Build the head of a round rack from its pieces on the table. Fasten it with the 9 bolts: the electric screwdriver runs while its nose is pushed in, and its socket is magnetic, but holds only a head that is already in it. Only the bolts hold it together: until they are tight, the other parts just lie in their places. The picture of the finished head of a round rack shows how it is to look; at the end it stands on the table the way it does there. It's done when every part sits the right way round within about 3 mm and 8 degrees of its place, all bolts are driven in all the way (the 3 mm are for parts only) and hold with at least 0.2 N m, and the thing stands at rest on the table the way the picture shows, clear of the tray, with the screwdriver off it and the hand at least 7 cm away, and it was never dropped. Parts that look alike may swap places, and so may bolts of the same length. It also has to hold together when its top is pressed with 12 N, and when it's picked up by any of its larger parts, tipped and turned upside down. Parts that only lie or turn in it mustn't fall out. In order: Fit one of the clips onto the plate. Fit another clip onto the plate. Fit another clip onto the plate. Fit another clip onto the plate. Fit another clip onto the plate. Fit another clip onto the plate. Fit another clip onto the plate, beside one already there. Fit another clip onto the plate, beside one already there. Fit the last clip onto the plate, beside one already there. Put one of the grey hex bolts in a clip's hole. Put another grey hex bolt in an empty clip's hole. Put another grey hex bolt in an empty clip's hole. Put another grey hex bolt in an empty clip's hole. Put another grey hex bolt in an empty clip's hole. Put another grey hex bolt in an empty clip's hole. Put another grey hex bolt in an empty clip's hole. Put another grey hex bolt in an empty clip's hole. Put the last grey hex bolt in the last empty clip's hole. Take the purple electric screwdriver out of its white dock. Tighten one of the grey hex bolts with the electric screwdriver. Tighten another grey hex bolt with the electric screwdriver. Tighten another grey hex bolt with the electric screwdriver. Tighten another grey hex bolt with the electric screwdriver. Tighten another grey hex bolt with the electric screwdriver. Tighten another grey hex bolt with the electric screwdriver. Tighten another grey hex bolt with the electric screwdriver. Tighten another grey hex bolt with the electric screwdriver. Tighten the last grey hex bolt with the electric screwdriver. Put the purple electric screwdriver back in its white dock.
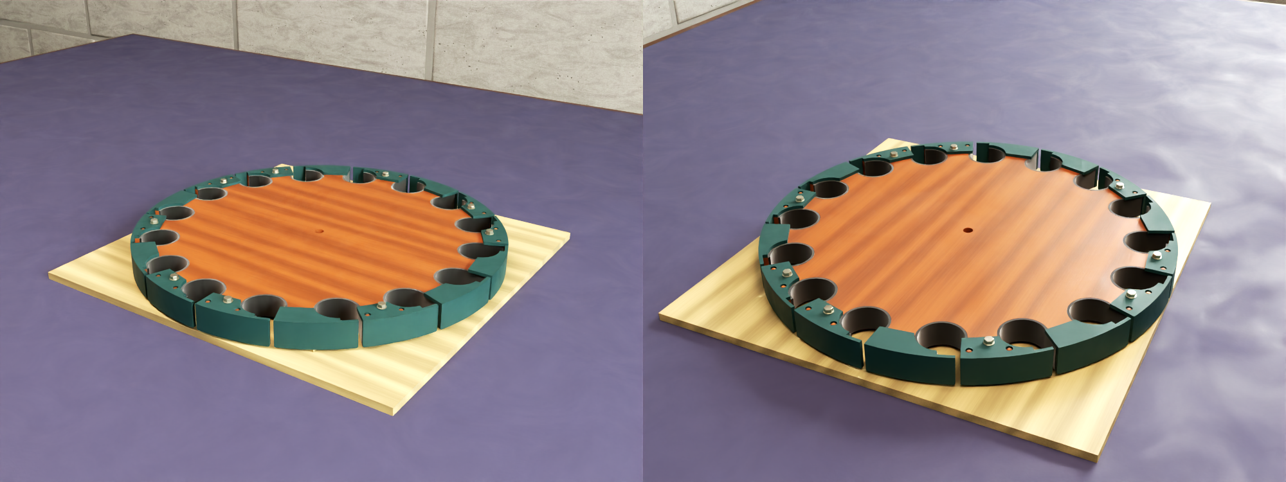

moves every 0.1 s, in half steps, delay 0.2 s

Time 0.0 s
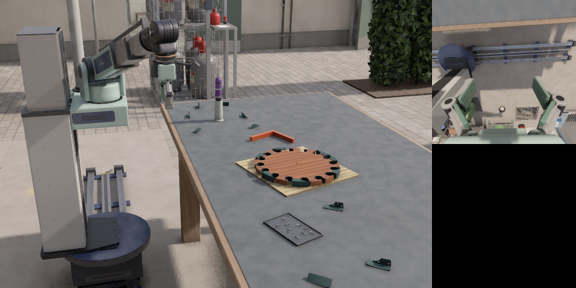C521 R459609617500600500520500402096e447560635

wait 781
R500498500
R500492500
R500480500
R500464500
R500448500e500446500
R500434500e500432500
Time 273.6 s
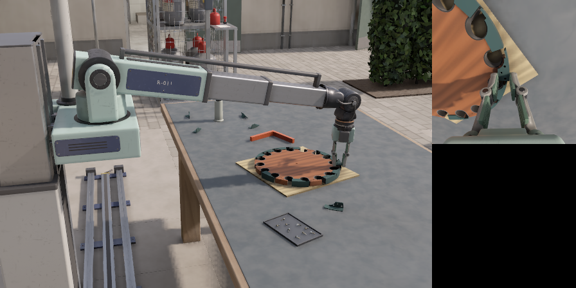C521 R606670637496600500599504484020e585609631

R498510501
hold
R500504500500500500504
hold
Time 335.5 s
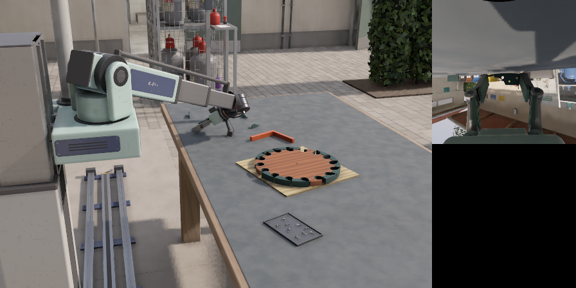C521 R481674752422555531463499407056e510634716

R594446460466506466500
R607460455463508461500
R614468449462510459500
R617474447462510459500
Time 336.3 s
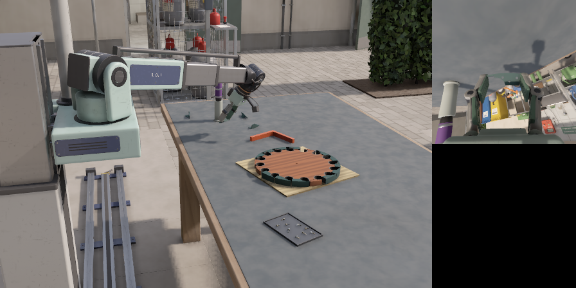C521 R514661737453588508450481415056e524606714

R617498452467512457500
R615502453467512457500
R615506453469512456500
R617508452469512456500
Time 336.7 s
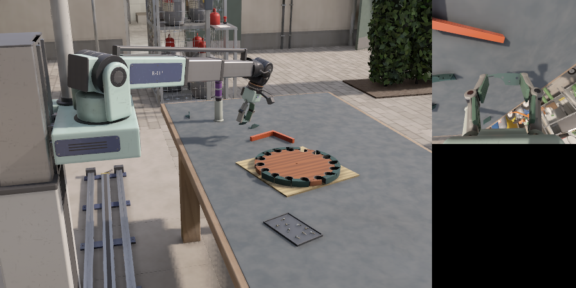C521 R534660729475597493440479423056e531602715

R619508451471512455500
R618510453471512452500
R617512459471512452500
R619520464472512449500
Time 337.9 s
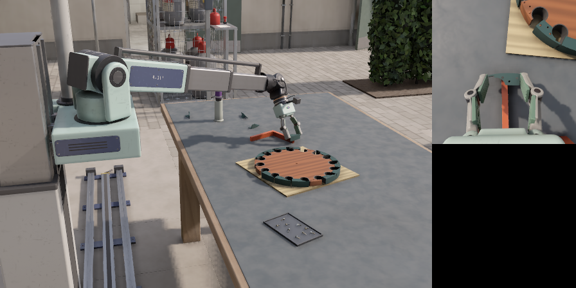C521 R579674715532584456419500441056e543621723

hold
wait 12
R499502503499500498500
R497504506498498496500
R495506507
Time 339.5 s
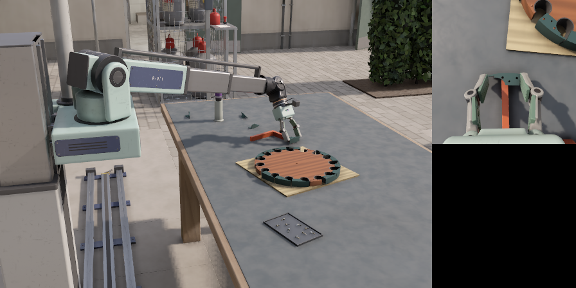C521 R579675716532584456419500441056e543622723

R496506505
R496506502
R498504501500500500516
hold
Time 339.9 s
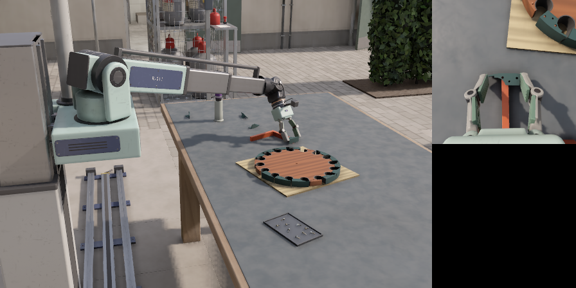C521 R578676716534583456420501440056e542623724

hold
hold
hold
hold
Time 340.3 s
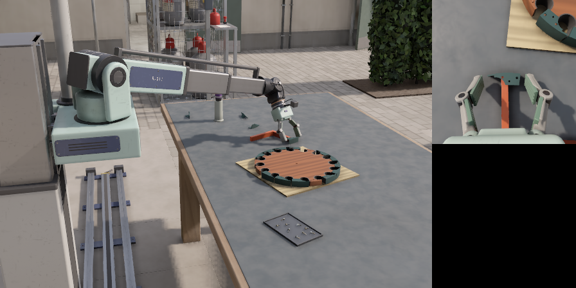C521 R578676717534583456420501440073e542623724

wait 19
R500492500
R500474500
R500460500500494504500
R497460499500478516500
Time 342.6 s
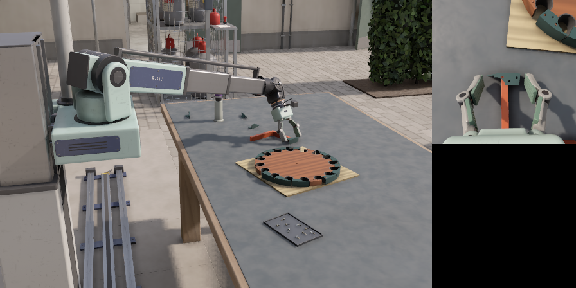C521 R578675717534583456420501440072e542622724

R496470497500460530500
R497482495501446538500
R496490493501436543500
R496494493503432544500
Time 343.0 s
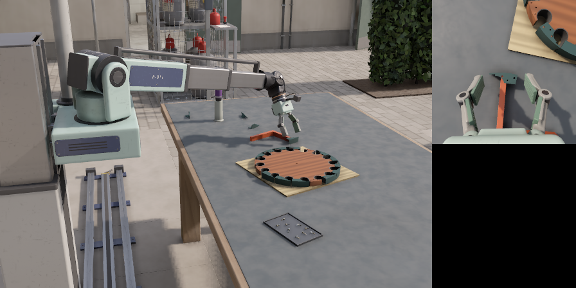C521 R577670716530587461432491427072e543615721

R493496492505428543460
R492496490506428540460
R492498489510426538460
R491500491510426535470
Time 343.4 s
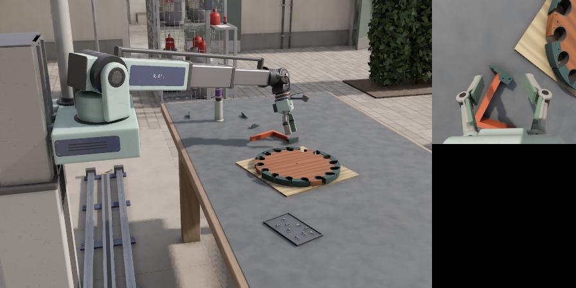C521 R576669715520594473470480407058e546611713

R492500490513426532500
R493502492515424528500
R492502493517424527500
R493502492517428523500
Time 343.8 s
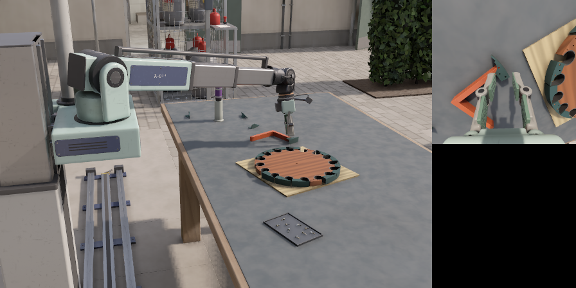C521 R574669714510599487515485402028e550608705

R494506494515438519500
R495514496512454514500
R498520496509472509500
R499516498505486504500
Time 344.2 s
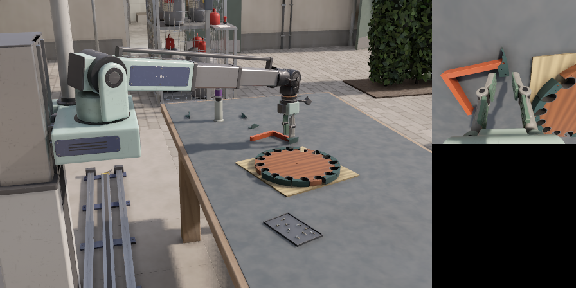C521 R573670712501600498550497414028e553609698

hold
hold
hold
hold
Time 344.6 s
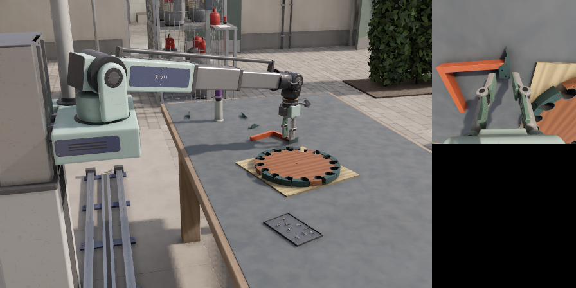C521 R573672712500600500555500417028e554610697

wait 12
R500504500
R502508499
R504510498
R504508498
hold
R500502500500500500490
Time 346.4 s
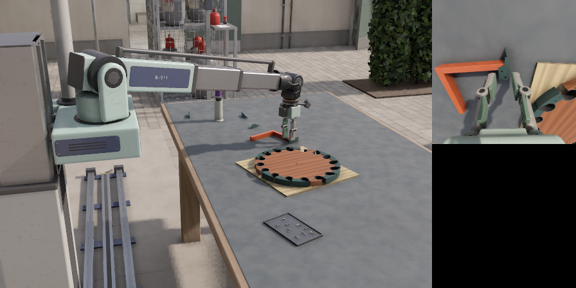C521 R573673712500600500555500417028e555611697

hold
hold
R500500500500500500497
hold
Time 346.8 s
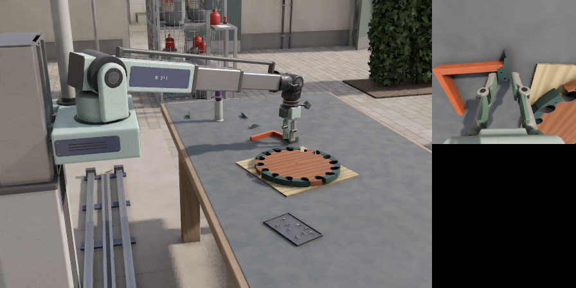C521 R573673712500600500555500417019e555612697

hold
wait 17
R503486496
R507466492500502500500
R501446472500516500500
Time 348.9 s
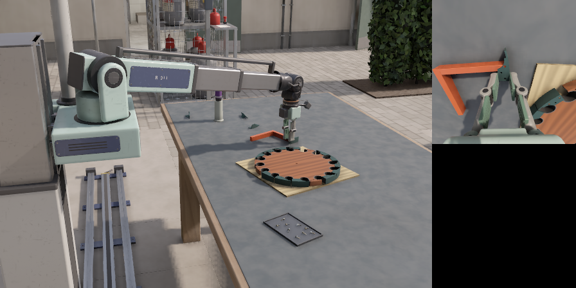C521 R573673712500600500555500417020e555611697

R489436451500534500500
R471436427500554500500
R458442411500568500500
R448454401500576500500
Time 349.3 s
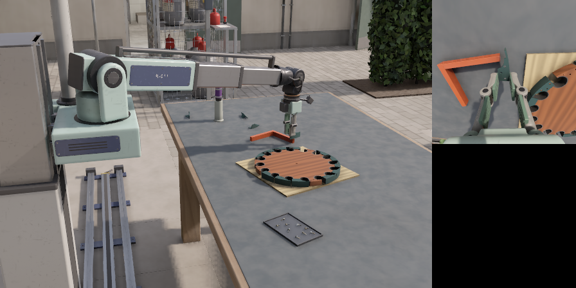C521 R572663705500600500542500409020e553603691

R443464397500580500500
R437472393500582500500
R431476394500582500500
R427482396500582500500
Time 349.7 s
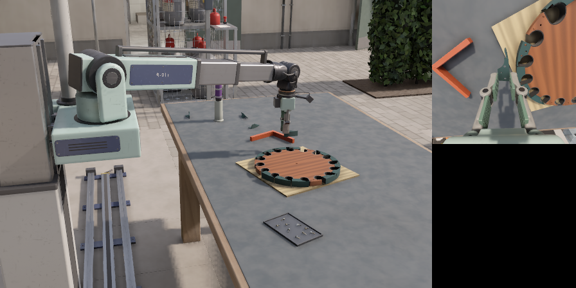C521 R564657689500600500499500400020e543597675

R425488397500582500500
R427494396500582500500
R430498393500582500500
R432502389500582500500
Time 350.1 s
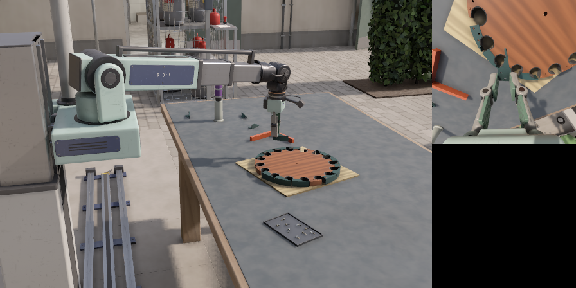C521 R552654672500600501453501411020e530594658

R433508391500582500500
R436520396500582500500
R437532402500580500500
R450550418500570500500
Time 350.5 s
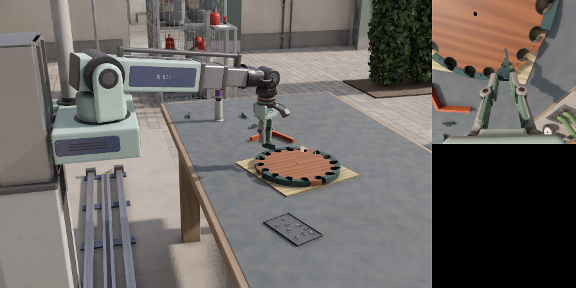C521 R541655654501600501418501442020e518595641

R468564438500556500500
R486568462500538500500
R499560482
R503542494
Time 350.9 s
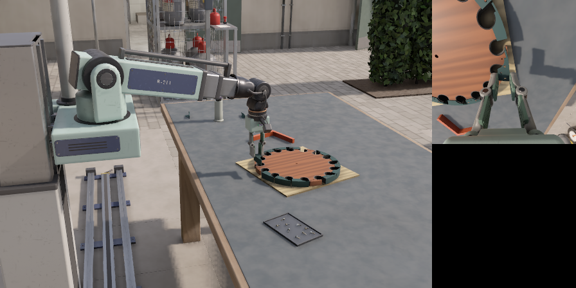C521 R534665642501600501403501474020e511602631

hold
R502508499
hold
hold
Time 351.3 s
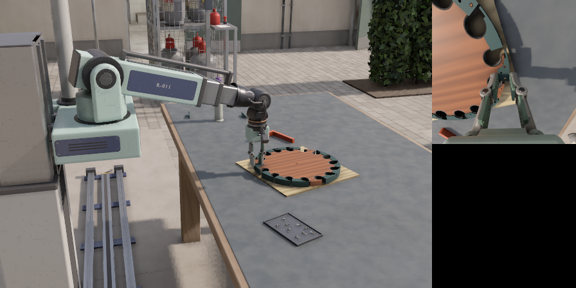C521 R535670641501600501403502477020e512606631

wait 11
R502500499
R504502500502498499500
hold
R505504502
R503506501
R503508501
